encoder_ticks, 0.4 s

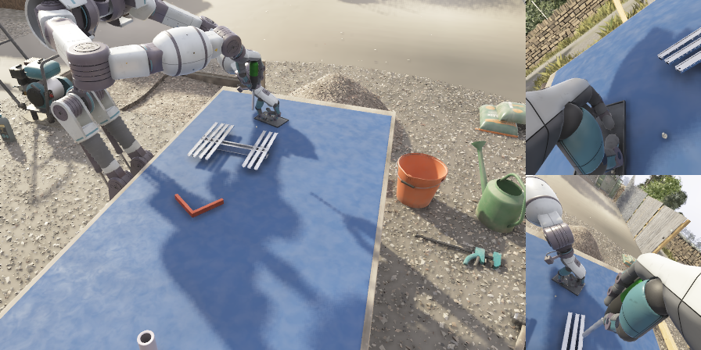R joints 109 44 -90 100 100 -43 -20, 745 -22 329, 12 14 -98, 33 93 18, 15, tips 23 43 152, 34 74 154, 9 82 154. L joints 64 52 -66 101 27 -56 59, 733 268 9, 3 0 -100, -100 -2 -3, 2, tips 24 -42 133, 27 -75 135, 9 -54 92. Torso joints 496. Base. Camera 1220 -1434 968, -23 77 -59, 95 30 2
3291,2545,1029,3184,3181,1556,1823,15,23,43,152,34,74,154,9,82,154,2774,2642,1294,3193,2358,1412,2720,2,24,-42,133,27,-75,135,9,-54,92,496,0,0,2048

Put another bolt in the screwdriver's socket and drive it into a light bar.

3291,2545,1029,3184,3181,1556,1823,0,24,64,144,32,67,152,9,68,148,2771,2640,1294,3188,2355,1416,2720,2,24,-42,133,27,-75,135,9,-54,92,496,0,0,2048
